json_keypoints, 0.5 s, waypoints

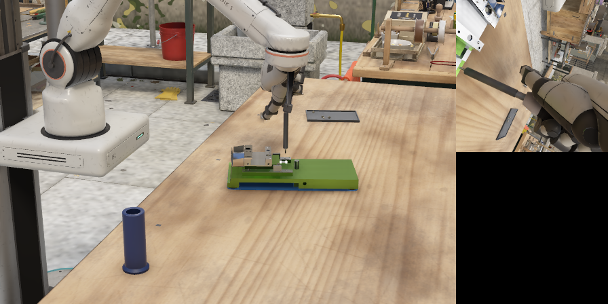R 626 108 933, 47 76 -45, -88 44 -18, 0, tips 93 135 113, 31 49 92, 8 50 79, -17 49 74, -40 56 85. Base. Camera 949 -1615 1415, -27 90 -34, 96 29 0
{"arm": {"points": [569.8, 16.9, 986.9, 635.2, 103.7, 935.2, 617.6, 112.5, 931.6], "thumb": [93.1, 135.0, 112.8], "index": [30.7, 49.2, 92.0], "middle": [7.9, 49.5, 78.6], "ring": [-16.8, 48.8, 73.7], "little": [-40.2, 55.6, 84.8]}, "base": [0.0, 0.0, 0.000]}

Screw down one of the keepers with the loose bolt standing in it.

{"arm": {"points": [568.0, 17.7, 983.7, 634.0, 103.1, 930.2, 616.4, 111.9, 926.5], "thumb": [91.0, 135.9, 112.9], "index": [30.7, 50.9, 89.1], "middle": [7.6, 52.7, 78.5], "ring": [-17.3, 50.3, 72.1], "little": [-40.3, 56.4, 84.0]}, "base": [0.1, 0.1, 0.000]}
